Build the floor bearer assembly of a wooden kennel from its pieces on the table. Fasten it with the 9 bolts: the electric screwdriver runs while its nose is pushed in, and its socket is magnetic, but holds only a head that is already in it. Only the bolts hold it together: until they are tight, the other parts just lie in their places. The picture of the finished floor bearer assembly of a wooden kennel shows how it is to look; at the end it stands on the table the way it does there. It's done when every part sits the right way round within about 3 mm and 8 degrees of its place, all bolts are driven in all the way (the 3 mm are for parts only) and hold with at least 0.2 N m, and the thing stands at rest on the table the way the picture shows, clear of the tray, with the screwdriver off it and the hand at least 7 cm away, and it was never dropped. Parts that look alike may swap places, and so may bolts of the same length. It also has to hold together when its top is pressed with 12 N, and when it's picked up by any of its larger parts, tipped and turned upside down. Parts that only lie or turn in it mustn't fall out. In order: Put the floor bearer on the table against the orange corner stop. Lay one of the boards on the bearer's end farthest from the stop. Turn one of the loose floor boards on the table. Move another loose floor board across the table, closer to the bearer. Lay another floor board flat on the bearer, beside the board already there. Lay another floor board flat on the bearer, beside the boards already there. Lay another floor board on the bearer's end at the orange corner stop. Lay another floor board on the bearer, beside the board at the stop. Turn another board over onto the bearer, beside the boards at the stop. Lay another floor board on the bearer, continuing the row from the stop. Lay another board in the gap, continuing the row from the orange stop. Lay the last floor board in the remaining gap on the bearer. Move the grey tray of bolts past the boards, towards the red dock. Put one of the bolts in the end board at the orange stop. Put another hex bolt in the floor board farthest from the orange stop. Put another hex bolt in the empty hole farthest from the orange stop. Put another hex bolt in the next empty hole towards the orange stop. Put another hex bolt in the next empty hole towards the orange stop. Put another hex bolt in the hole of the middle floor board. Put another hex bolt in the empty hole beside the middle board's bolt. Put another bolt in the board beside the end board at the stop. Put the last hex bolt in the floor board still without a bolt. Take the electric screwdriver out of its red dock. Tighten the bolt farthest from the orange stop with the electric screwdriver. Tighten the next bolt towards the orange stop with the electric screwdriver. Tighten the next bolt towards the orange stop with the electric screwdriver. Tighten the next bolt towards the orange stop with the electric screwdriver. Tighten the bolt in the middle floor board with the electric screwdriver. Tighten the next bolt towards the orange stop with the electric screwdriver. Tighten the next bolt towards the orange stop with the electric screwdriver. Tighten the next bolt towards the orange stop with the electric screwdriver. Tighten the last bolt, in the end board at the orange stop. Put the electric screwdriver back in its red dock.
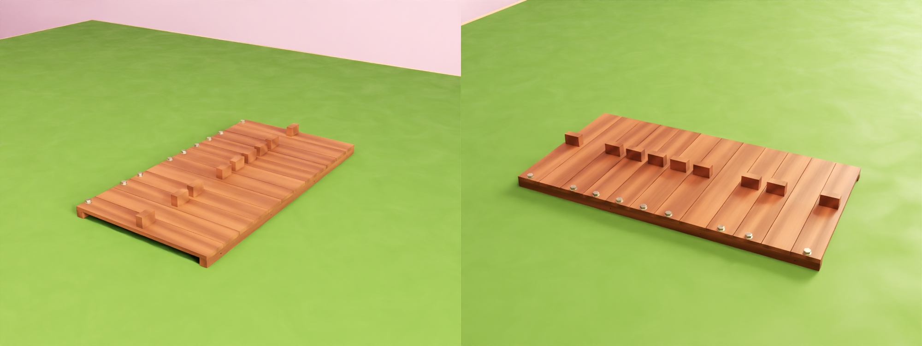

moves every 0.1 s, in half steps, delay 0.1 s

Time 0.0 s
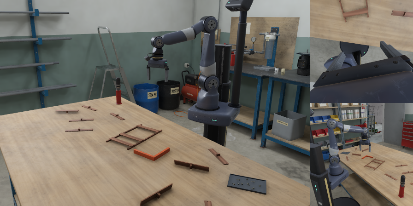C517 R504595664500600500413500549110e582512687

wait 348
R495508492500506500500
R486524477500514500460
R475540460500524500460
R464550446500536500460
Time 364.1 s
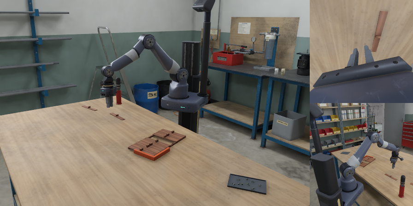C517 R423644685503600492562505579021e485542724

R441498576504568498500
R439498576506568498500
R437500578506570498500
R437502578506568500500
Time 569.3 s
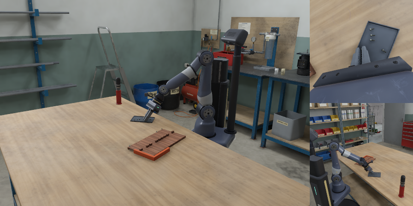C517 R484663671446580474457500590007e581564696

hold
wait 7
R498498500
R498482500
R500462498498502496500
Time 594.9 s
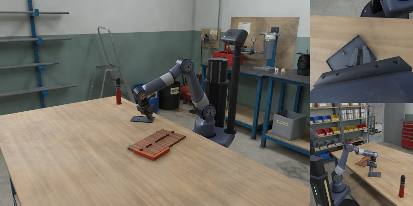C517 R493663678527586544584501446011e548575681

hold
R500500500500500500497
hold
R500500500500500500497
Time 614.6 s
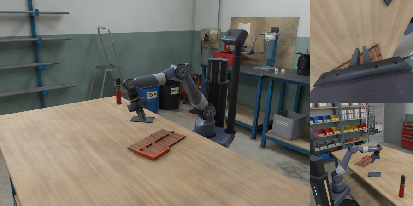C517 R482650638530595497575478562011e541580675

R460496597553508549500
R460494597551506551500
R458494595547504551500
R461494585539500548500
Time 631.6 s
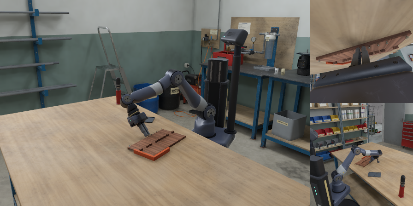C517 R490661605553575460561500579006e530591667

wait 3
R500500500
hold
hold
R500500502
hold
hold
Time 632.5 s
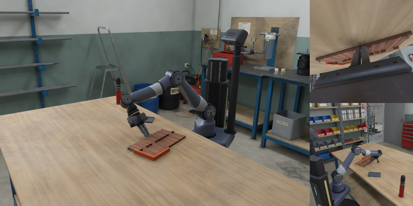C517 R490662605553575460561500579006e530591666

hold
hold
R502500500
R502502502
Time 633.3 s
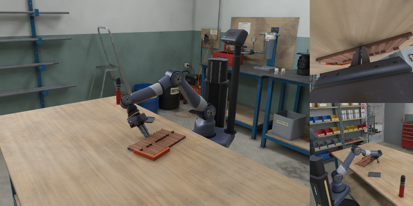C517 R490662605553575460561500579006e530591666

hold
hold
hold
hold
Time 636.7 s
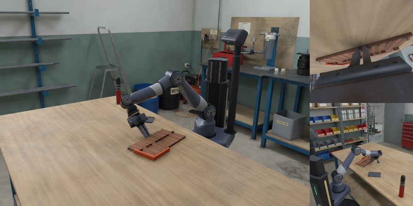C517 R490662605553574459561500579011e530591667

R496482500
R494478500
R494478500
R496482500
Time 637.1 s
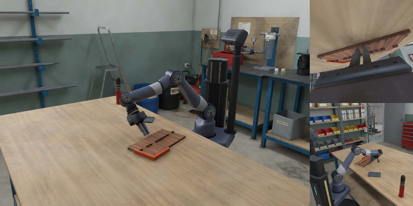C517 R489658605553574459561500579011e530591667

R498490500
hold
R500498500
hold
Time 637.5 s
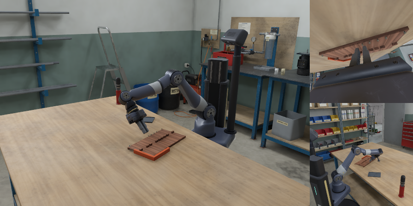C517 R489656605553574459561500579011e530591667

hold
hold
hold
hold
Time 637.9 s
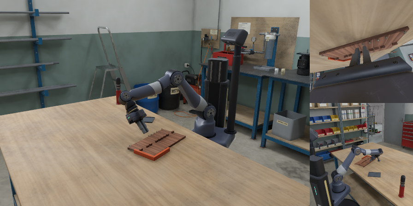C517 R488656605553574459561500579011e530591667

hold
hold
hold
hold
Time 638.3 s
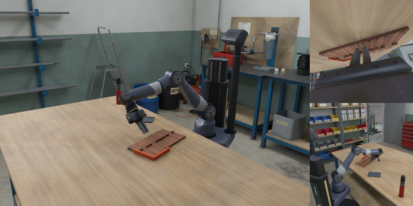C517 R488656605553574459561500579011e530591667

hold
hold
hold
hold
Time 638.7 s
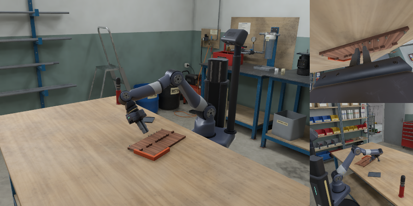C517 R488656605553574459561500579011e530591667

hold
hold
hold
hold
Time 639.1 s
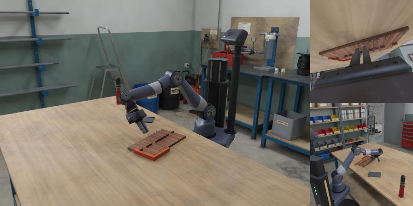C517 R488656605553574459561500579011e530591667

hold
hold
hold
hold
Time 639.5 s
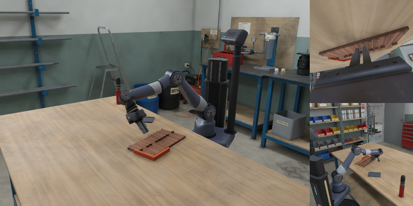C517 R488656605553574459561500579011e530591667

R500492504
R501476508502500500500
R499464522508504499500
R495468552526512500500
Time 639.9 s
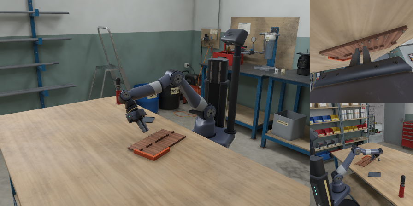C517 R488653606553575460561499579011e531589668

R493476583542518499500
R492486593552524499500
R490494597558528500500
R490498593560530502500
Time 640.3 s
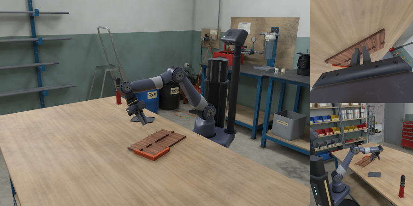C517 R486649623548585478572475564011e534585672

R492500591560532504500
R494500591561534508500
R494500591561534512500
R492500587557532514500
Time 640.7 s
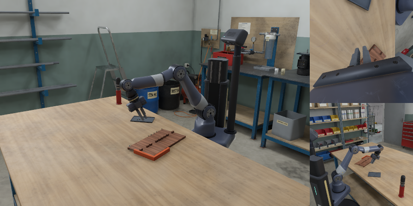C517 R485649643543590507586457528011e536583674

R492500587557532514500
R492500587557532518500
R492498587556532522500
R492496589554530525500
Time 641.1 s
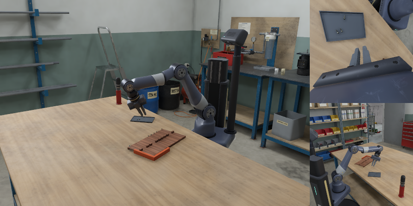C517 R483649662537586535593464489011e538582675

R492498591552528525500
R494500587546524523500
R495502572535520520500
R497506550525514514500
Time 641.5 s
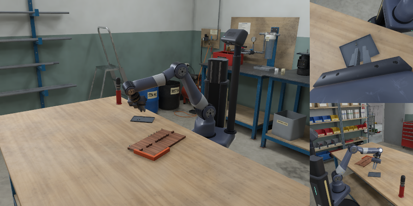C517 R481649681532576557592490461011e538581678

R498508526517506509500
R499506512
hold
R502500502500500500500
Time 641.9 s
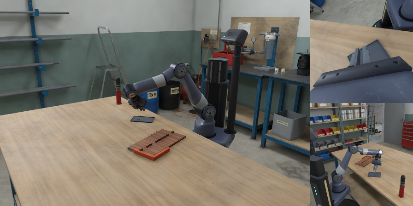C517 R480650686531572563590499456011e538581678

R502500500
hold
hold
hold
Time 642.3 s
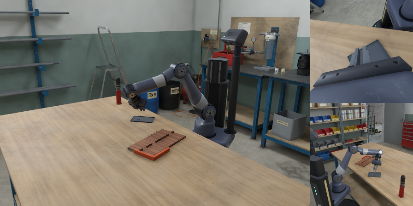C517 R480650686531572563590499456011e538581678

hold
hold
hold
hold
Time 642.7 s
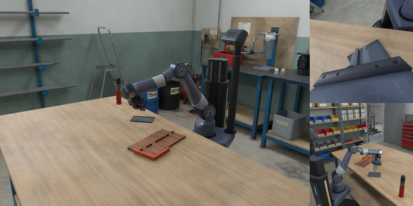C517 R480650686531572563590499456011e538581678

hold
hold
hold
hold
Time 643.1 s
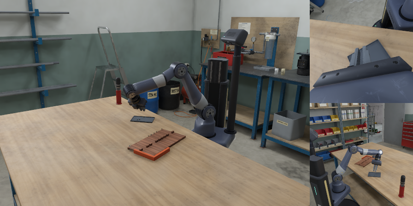C517 R480650686531572563590499456011e538581678

hold
hold
hold
hold
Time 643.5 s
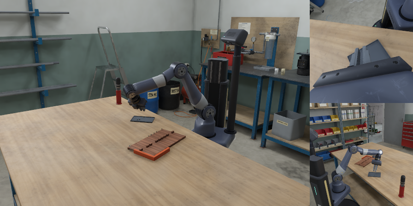C517 R480650686531572563590499456011e538581678

hold
hold
hold
hold
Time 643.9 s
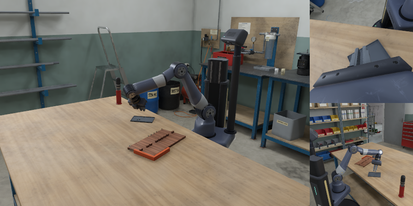C517 R480650686531572563590499456011e538581678

hold
hold
hold
hold
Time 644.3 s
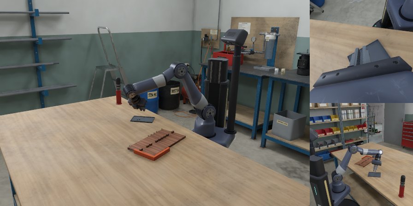C517 R480650686531572563590499456011e538581678

hold
hold
hold
hold
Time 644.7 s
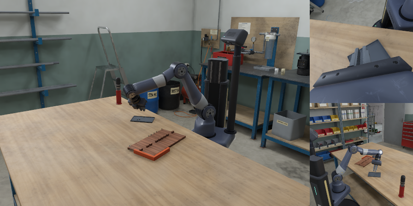C517 R480650686531572563590499456011e538581678

hold
hold
hold
hold
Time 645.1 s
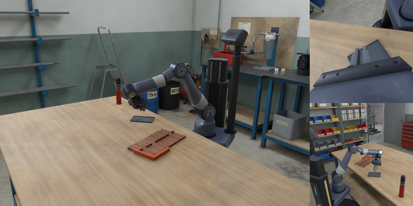C517 R480650686531572563590499456011e538581678

hold
hold
hold
hold
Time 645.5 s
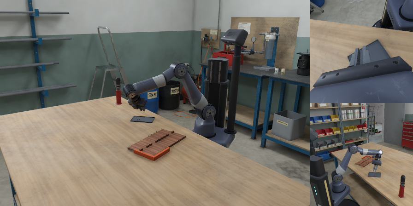C517 R480650686531572563590499456011e538581678

hold
hold
hold
hold
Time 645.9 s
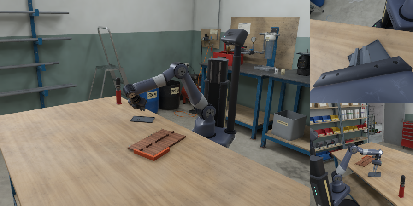C517 R480650686531572563590499456011e538581678

hold
hold
hold
hold
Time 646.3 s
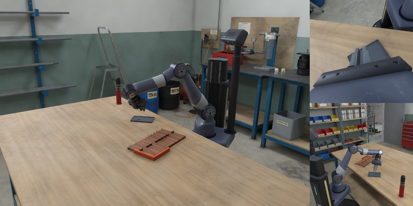C517 R480650686531572563590499456011e538581678

hold
R502504502
R502512506
R502522506500498502500
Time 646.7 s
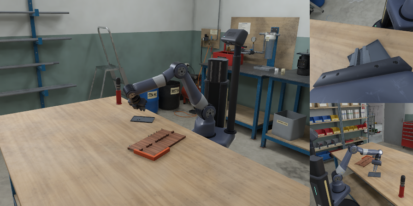C517 R481651686531572563590499456011e537581678

R502528506
R504528506
R506524506
R504518502500498502500
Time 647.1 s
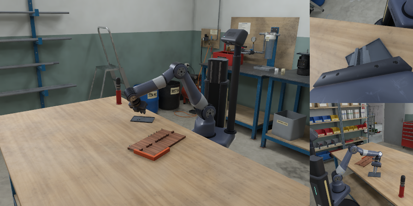C517 R481657687530572563590500457011e537582678

R502516502
R500512502
R502510502
R502508500
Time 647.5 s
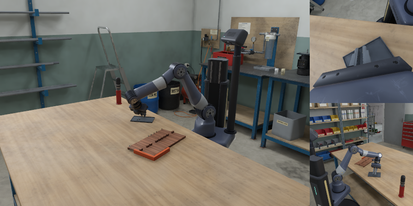C517 R481661688529572563591501458011e536582678

R500506500
R500506500
hold
R502504500
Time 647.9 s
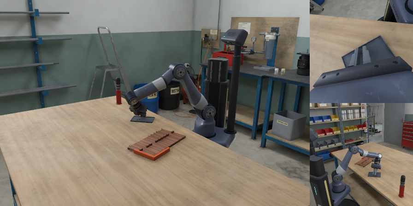C517 R482662688529572563591501458011e536582677

R502504500
R500504502
R500502502
hold
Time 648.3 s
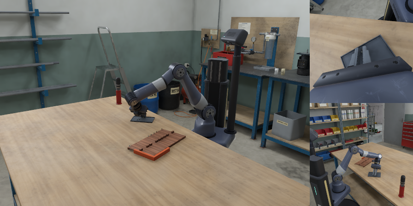C517 R481663688529572563591501458011e536583677

R502500500500500500497
hold
hold
R500498502500500500497
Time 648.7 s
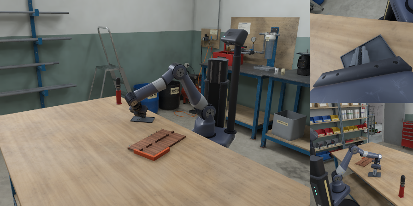C517 R482663688529572563591501458007e536583677

hold
hold
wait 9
R502494500
R502474500498500500500
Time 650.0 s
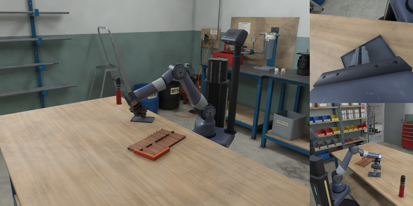C517 R482663688529572563591500458006e536583677

R501452490492496497500
R502442468479490489500
R502446442469482482500
R499464420459476479500
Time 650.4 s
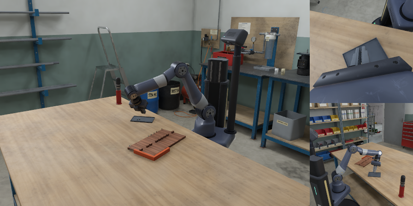C517 R482652681530578555593488466006e539580678

R498484404452472477500
R501494394448470477500
R503498388445466480500
R503502390443464482500
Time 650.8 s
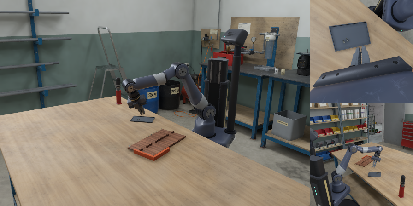C517 R482649658534589530594465498006e538582675

R505502389443462484500
R505500389441462488500
R505498389439462490500
R507500393441462494500
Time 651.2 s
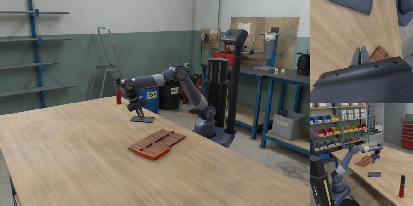C517 R482649633539592500584464541006e535585671

R507506393444462498500
R507508389444464500500
R503516394448468499500
R500528410454472501500
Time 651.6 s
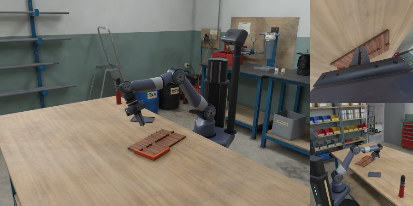C517 R484651610543587475568487572006e532590666

R500538436466480502500
R500540470482492501500
R502534494
R500516502
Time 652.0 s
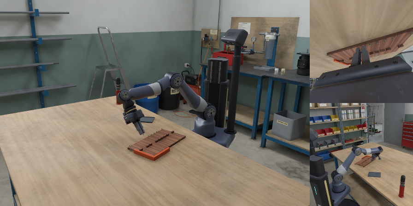C517 R483659601546582466561499579006e529594663

hold
hold
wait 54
R504500500
R508500497
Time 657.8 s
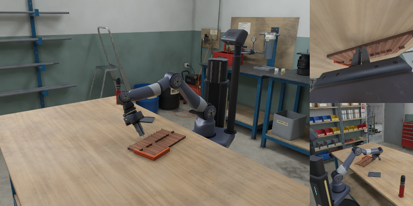C517 R483659601545582466561499579006e529594663

R510500497
R510500497
R508502495
R508502497498498502500
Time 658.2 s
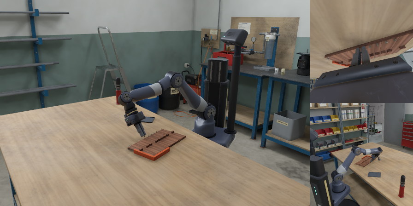C517 R485660600545582465561499579006e530593663

R508504497
R506502498500500500500
R504502500
hold
